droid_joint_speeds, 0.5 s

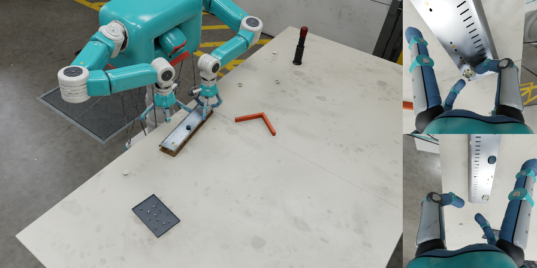R joints 71 81 -65 134 -87 84 -75, 340 -290 138, 0 0 -100, 81 -59 0, 30, tips 0 -22 111, 95 0 110, 0 22 111, -96 0 108. L joints 81 12 -77 92 -103 86 -58, 357 -52 45, 0 -1 -100, -90 -44 0, 29, tips 0 21 111, 92 0 112, 0 -21 111, -95 0 110. Torso joints 380. Base. Camera 1112 -1037 1091, -45 56 -70, 78 63 0

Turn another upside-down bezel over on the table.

[0.00, 0.00, 0.00, 0.00, 0.00, 0.00, 0.00, 0.77, 0.000, 0.000, 0.000, 0.000, 0.000, 0.000, 0.000, 0.000, 0.000, 0.000, 0.000, 0.000, 0.10, 0.03, 0.10, 0.05, 0.12, 0.10, 0.03, 0.77, 0.000, 0.000, 0.000, 0.000, 0.000, 0.000, 0.000, 0.000, 0.000, -0.004, 0.000, -0.004, 0.000, 0.000, 0.000, 0.000]
